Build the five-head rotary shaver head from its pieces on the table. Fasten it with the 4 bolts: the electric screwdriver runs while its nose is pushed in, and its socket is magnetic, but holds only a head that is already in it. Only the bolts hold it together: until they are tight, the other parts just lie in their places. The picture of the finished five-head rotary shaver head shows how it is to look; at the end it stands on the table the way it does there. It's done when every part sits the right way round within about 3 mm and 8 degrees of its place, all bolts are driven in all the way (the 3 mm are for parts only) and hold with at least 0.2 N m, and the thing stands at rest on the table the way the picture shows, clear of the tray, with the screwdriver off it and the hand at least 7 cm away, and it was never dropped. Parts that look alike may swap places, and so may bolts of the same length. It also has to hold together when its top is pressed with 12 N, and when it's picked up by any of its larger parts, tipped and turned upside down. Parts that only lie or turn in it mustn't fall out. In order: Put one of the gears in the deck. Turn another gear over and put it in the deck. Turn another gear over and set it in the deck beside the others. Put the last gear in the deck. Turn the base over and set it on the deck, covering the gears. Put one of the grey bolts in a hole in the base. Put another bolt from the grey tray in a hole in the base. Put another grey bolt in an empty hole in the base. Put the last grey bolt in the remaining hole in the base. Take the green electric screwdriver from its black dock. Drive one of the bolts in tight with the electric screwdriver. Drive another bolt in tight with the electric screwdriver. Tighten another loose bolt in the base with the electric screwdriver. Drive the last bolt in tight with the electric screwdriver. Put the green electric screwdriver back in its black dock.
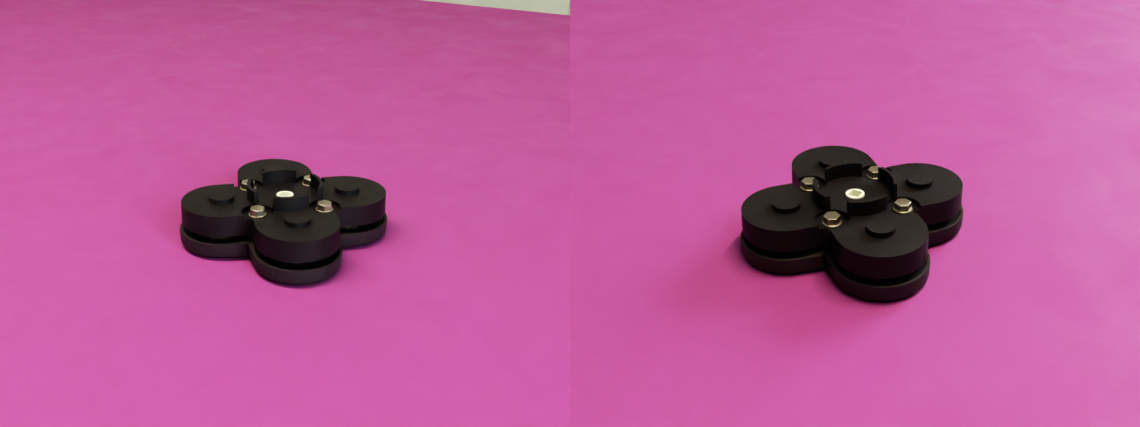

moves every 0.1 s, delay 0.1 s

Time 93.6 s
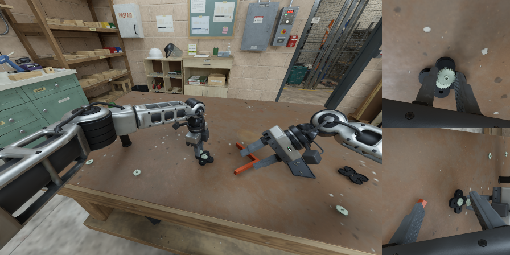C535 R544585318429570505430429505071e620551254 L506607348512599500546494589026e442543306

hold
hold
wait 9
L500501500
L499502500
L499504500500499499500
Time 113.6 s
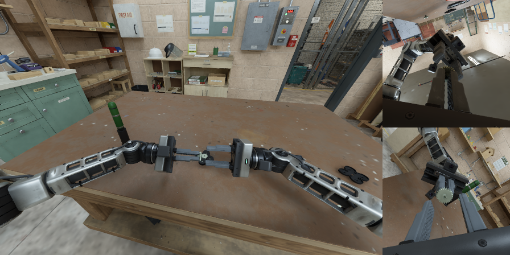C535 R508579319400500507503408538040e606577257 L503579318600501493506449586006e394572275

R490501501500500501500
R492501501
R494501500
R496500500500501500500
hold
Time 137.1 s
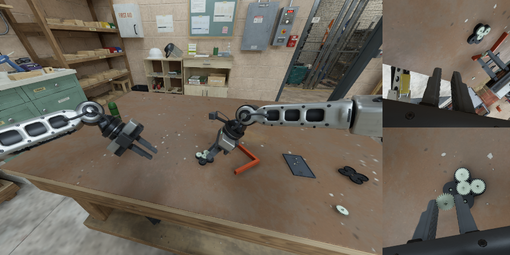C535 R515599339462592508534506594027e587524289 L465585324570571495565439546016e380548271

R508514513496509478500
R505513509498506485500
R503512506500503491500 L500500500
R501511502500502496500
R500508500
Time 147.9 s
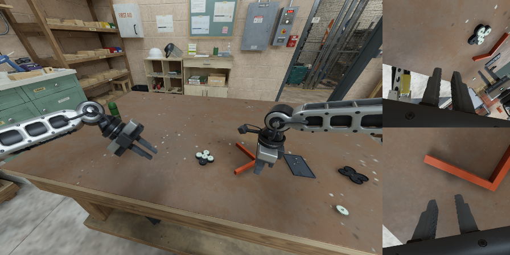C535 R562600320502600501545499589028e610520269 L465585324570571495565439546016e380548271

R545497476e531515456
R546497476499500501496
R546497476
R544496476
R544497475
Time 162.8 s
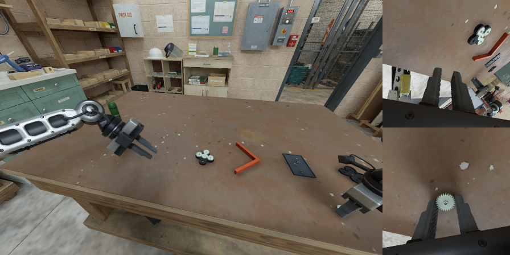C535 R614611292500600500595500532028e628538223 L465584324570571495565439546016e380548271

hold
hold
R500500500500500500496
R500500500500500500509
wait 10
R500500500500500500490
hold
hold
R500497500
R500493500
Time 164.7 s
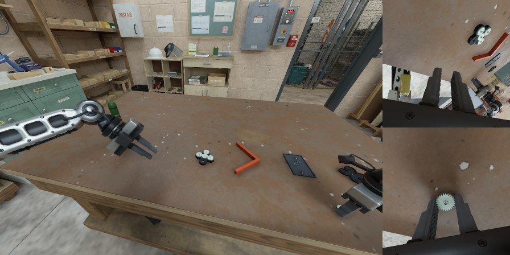C535 R614611291500600500595500532027e628538223 L465584324570571495565439546016e380548271

R500488500
R500486500
R500487500
R500490500
hold
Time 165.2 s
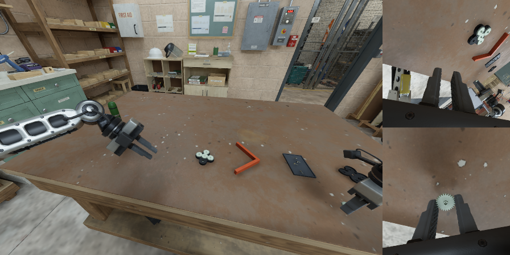C535 R614605292500600500595500532027e628538222 L465584324570571495565439546016e380548271

hold
hold
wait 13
R498497502
R495494503500501500500 L500501500
R485493507501503500500
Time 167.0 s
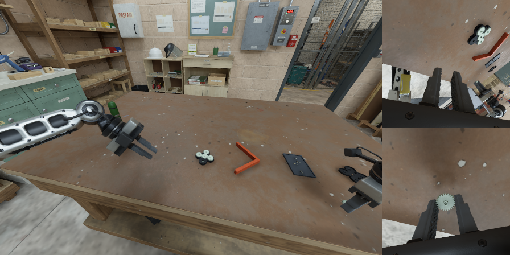C535 R613603292500600500595500532027e628537222 L465584324570571495565439546016e380548271

R475494512501505500500 L499501500
R465497516501506499500
R459499518502507499500
R455500520502508500500
R454500522502508500500e492487541
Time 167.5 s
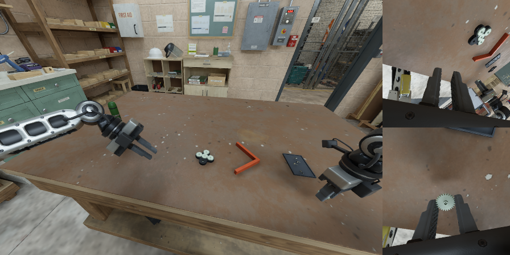C535 R595602300501600502598498520027e627533236 L464585324570571495565439546016e380548271

R454500522502508500500 Le500498500
R455498522502508500500
R454499521502508500500
R454501520502508500500
R454501520503508500500
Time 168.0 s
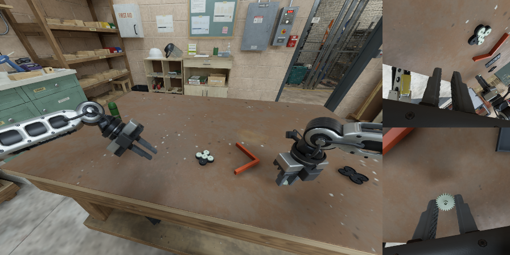C535 R570602312503600505600497506027e618527260 L464585324570571495565439546016e380548271

R454501521503508500500
R455501521502508500500
R455500522502508500500
R455500522503508500500
R454500523503508500500
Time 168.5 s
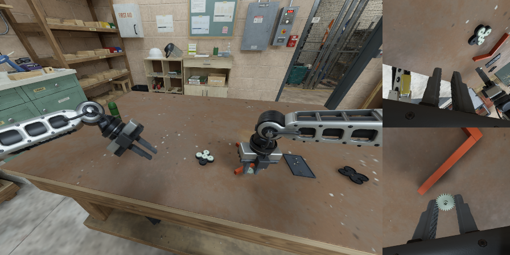C535 R546602323505600509599496490027e601527280 L464585324570571495565439546016e380548271

R454499523503508500500
R454499522502508500500
R455499521503508501500
R456500519503508501500e458501519
R460502518503507501500
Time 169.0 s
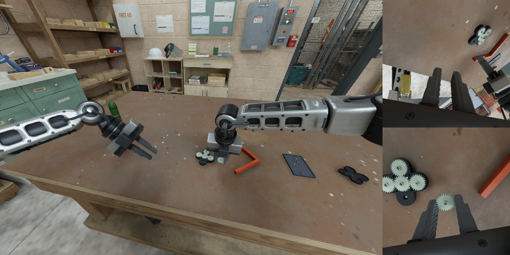C535 R521603334506599512597497475027e579528294 L464585324570571495565439546016e380548271

R465505515502506500500
R476508511502504500500
R486509507501503500500
R494509503
R498507501
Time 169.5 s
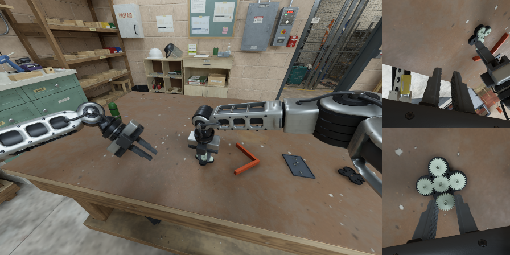C535 R510607339507599513595498468027e566532297 L464586324570571495565439546016e380548271

R501504500
hold
hold
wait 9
R499501500
R498503499
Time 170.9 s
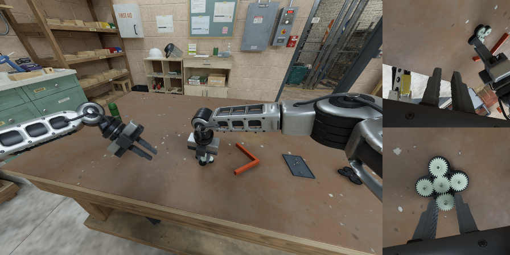C535 R510608339507599514595498468027e566533297 L464586324570571495565439546016e380548271

R497505499
R498505499
R499503499
R499501498
hold
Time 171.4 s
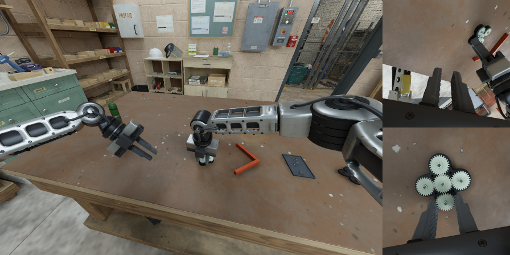C535 R509610338507599514595498468027e565534298 L464586324570571495565439546016e380548271

R499500498498499501500
R500500499495499502500
R501500500493500502500
R501500501492500503500
R500501501492500503500
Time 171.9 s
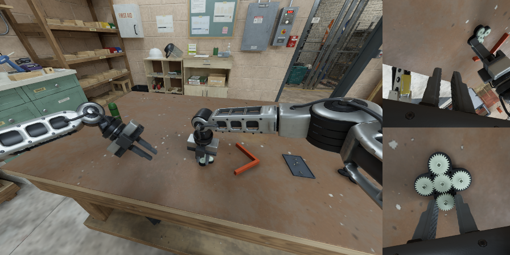C535 R509610338503600505595498469027e565536298 L464586324570571495565439546016e380548271

R500501501494500502500
hold
hold
hold
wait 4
R500501501
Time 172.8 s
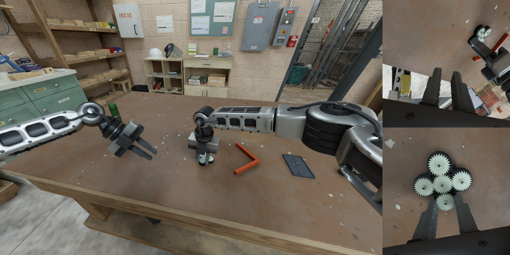C535 R509610338502600499595498469027e564537298 L464586324570571495565439546016e380548271

hold
R500501500
R500501499
R500501499500500500515
R500501500500500500506
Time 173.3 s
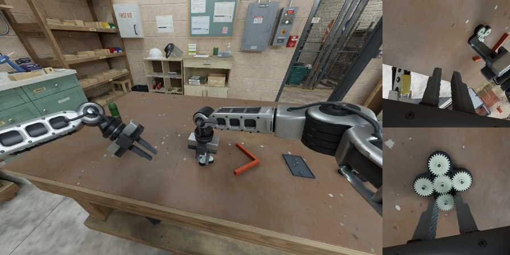C535 R509611338502600499595498469029e564537298 L464586324570571495565439546016e380548271

hold
hold
R500499500
R500496500
R500493500
R500489500
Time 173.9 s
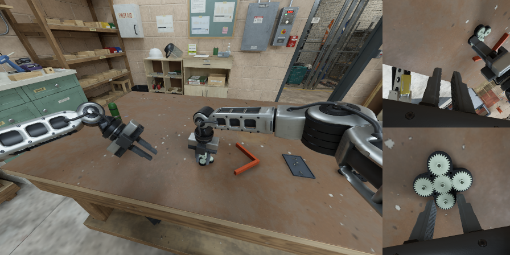C535 R509610338502600499595498469033e565536298 L464586324570571495565439546016e380548271

R500486501
R500487501
R500491500
R500495500
R500498500
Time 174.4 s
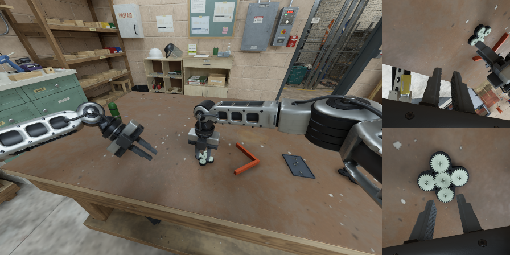C535 R509604339502600499595498469033e565534298 L464586324570571495565439546016e380548271

hold
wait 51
R503500500500501500505
R510500499
R521499498500501500500
R535498497501502500500
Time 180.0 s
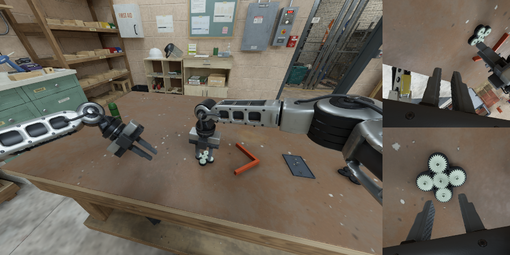C535 R512604338502600499595498468038e569533297 L464586324570571495565439546016e380548271

R545497495501503499507
R549497495501503499500
R549498494501503499506
R550498493501503499500
R552499493501503499505e536494478
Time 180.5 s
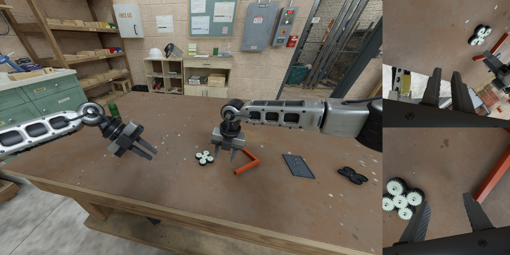C535 R536602336503600502593498464051e590531289 L464586324570571495565439546016e380548271

R553499493501504499500
R552498494501504499506
R551497495501503499500
R551497495501503499505
R552498494501503500500
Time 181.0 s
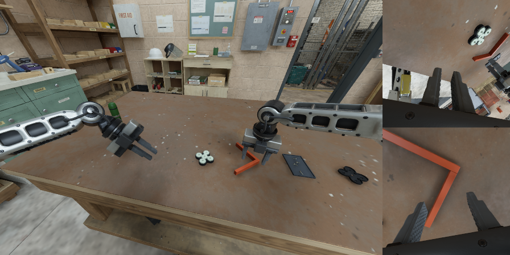C535 R563601333504600504591498458067e607529275 L464585324570571495565439546016e380548271

R552499493501503500505
R552498494501503499500
R552497494501503499506
R552497494502504499500
R552498494502504499505e512499477
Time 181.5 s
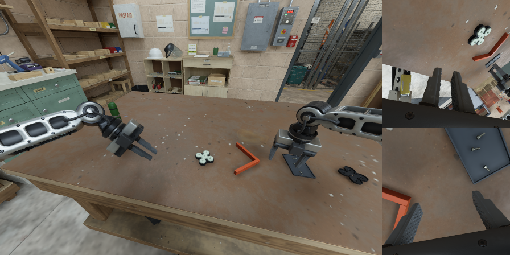C535 R591600330505600506588499453078e618531260 L464585324570571495565439546016e380548271

R552498495501503499500
R552497496501503499505
R552497495501503499500
R552498494501503499506
R551498493502504500500
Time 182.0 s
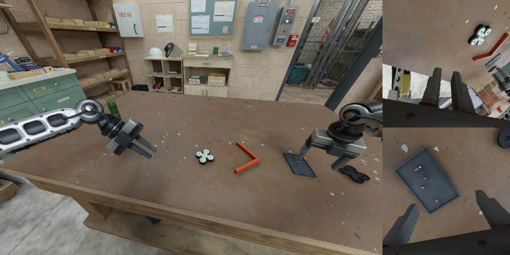C535 R619597327506599508585499447094e622531251 L464584324570571495565439546016e380547271

R550497493502504500505
R550497493502503499500e502499495
R548498494501503499503
R542502496501503499500
R532507497501502499500
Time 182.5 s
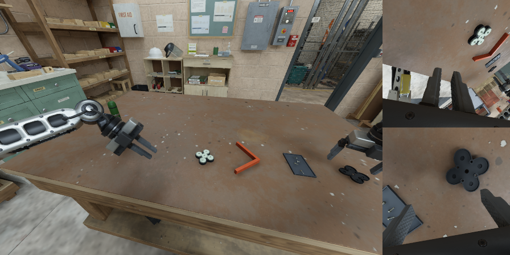C535 R645596324507599510582500442102e623532249 L464584324570571495565439546016e380547271

R519509499
R508507500
R502504500
hold
hold
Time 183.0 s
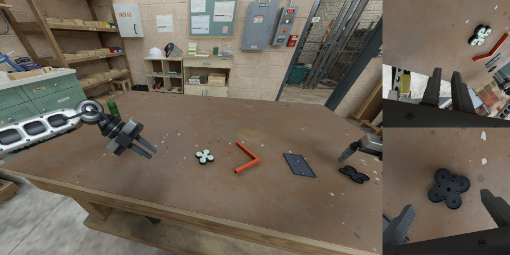C535 R652599323508599511581500441102e623533251 L464584324570571495565439546016e380547271

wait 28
R501501500
R502504502500497500500
R503509503500493500500
R505515504500490500500
R506518505500489500496
